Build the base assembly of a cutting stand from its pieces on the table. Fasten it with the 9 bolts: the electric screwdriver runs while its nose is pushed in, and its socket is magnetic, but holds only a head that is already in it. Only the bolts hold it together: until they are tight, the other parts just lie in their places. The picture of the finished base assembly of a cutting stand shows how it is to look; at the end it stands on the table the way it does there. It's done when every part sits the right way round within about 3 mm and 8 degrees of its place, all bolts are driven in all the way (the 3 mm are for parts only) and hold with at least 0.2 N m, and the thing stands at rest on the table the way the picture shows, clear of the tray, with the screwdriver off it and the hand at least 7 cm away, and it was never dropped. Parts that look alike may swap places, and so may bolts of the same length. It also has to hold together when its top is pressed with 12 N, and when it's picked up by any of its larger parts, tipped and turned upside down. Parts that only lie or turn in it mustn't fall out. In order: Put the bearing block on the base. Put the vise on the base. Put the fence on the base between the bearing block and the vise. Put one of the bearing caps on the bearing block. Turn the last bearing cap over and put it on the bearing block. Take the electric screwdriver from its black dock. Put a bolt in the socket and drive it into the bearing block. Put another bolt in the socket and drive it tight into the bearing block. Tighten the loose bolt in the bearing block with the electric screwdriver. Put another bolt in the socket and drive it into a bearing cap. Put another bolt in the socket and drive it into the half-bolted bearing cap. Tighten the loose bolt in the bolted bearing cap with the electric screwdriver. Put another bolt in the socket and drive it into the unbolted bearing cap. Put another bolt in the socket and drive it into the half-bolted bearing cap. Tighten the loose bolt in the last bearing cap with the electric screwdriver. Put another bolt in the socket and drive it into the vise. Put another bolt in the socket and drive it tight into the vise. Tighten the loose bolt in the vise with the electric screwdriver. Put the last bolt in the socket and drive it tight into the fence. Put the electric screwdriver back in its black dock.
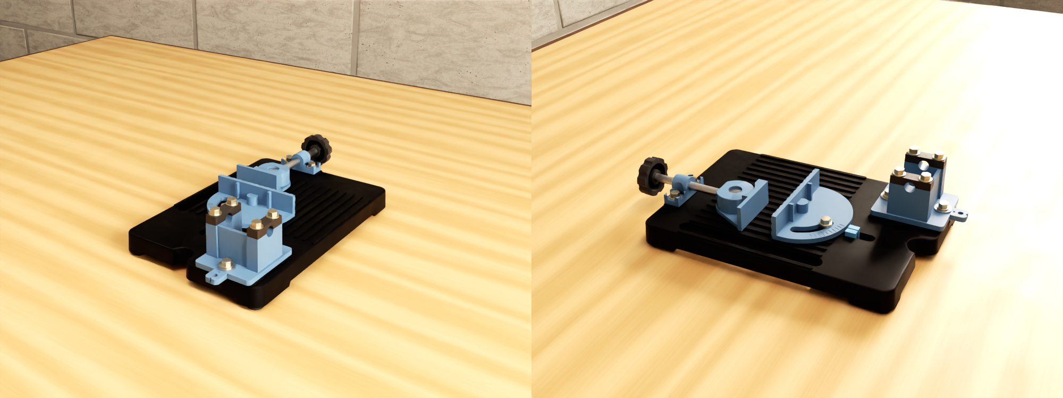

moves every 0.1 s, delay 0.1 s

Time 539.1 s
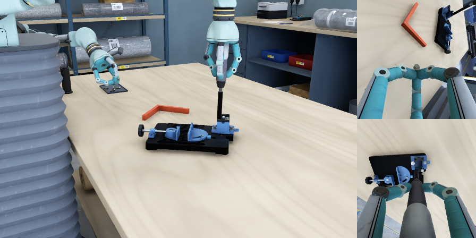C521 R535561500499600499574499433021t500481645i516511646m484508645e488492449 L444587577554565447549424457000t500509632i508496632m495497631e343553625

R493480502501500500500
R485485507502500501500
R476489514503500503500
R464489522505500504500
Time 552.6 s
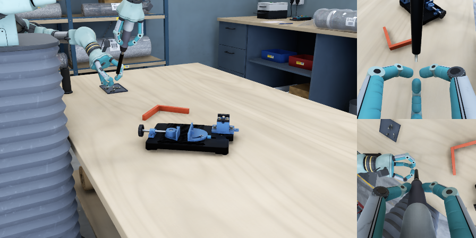C521 R458545562472591529535538415021t500481645i516511646m485508646e485493475 L442586578554565446463461416014t500515632i513492632m487493632e343547629

R540501472497495494500t501524486 L488487518499495507500t500493496i490506494m510505494
R547502468496494493500t501524486 L490494525496487516500i493504496m507504496
R551502465496493492500t501524486 L491499535494479526500t500504504i505497505m495497505
R553502465496492492500t501524486 L490505545494470535500
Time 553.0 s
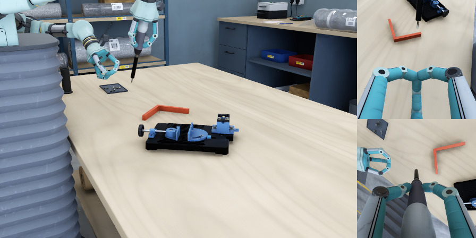C521 R473546552477594523544532416021t500481645i516511646m485508646e486490468 L438583586550570450477455414000t500509629i507497628m494497628e339541631

R552503465495492492500t501524486 L490507552495463540500t500504503
R552503464495492492500t501524486 L489508557497458541500
R552503464495492492500t501524486 L489508558499454540500
R552503463495492492500t501524486 L489508558503452537500
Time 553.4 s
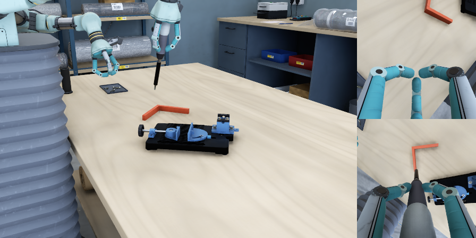C521 R493548540484597516555522419021t500481645i516511646m485508646e487487461 L434586606531588464540453422011t500513633i512493633m489494632e343535634

R552503463495492493500t501524487 L489508557506450535500
R552503463495493493500t501524487 L490507554509452531500
R551503464495493493500t501524487 L491508548510456526500
R550503464494492493500t501524486 L493512536510466519500
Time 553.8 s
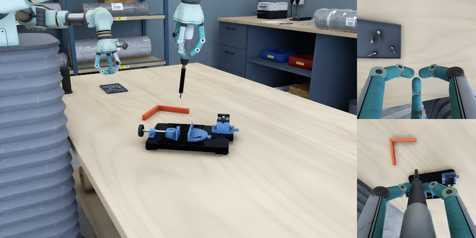C521 R512550527491599509564513424021t500480645i516511646m485508646e487486457 L429590628508598482591486462011t500513633i512493633m488493632e352531635

R550502464494492493500t501524486 L495519524508477512500
R546502468495493493500t501524487m528484480 L497527512506488506500
R538501473496494494500t501524487 L498533504503495503500
R526501481497495496500t501524487 L498529500
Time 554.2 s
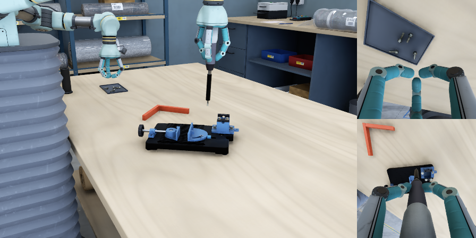C521 R532552513499600501572502430021t500480645i516511646m485508646e487486458 L427599637496600491599503489011t500513633i512493633m488493632e359533634

R516500488t501524487 L499520499
R507500494t501524487m528485480 L500509499
R501501497499500499500t501524487
R499502498t501524487 L499499499
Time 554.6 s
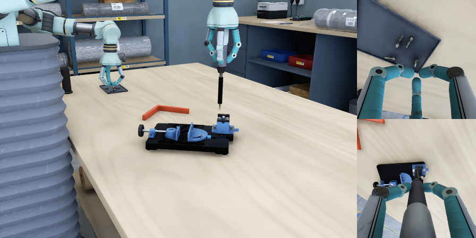C521 R536552510501600500574499432021t500480645i516511646m485508646e487487459 L427605637496600492599503489011t500513633i512493633m488493632e360536633

R498502499t501524487
R499502499t501524487
R499502499t501524487
Rt501524487
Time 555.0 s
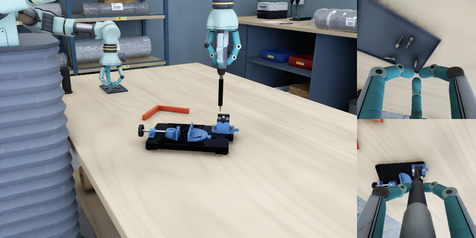C521 R537554510501600499573498432021t500480645i516511646m485508646e487488459 L427605637496600492599503489011t500513633i512493633m488493632e360536633

Rt501524487
Rt501524487
Rt501524486
Rt501524486
Rt501524486
Rt501524486
Rt501524486
Rt501524486
Rt501524486
Rt501524486
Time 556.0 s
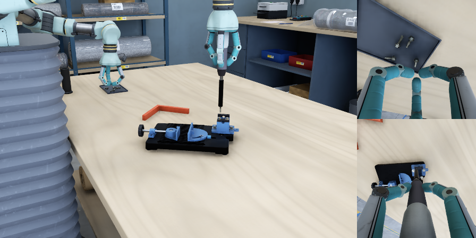C521 R537554510501600499573498432021t500480645i516511646m485508646e487488459 L427605637496600492599503489011t500513633i512493633m488493632e360536633

Rt501524486
Rt501524486
Rt501524486
Rt501524486
Rt501524486i470478475
Rt501524486
Rt501524487
Rt501524487i470479476
R498498499t501524487
R498499499t501524487
R498501500t501524486
R498502500t501524486
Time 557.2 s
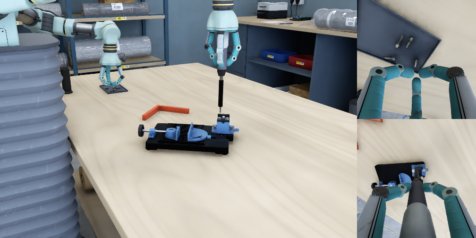C521 R536555511501600499573498432021t500480645i516511646m485508646e487488459 L427605637496600492599503489011t500513633i512493633m488493632e360536633

R498501499t501524487m528485481
R498501499t501524487
Rt501524487
R499501498t501524486i470478475
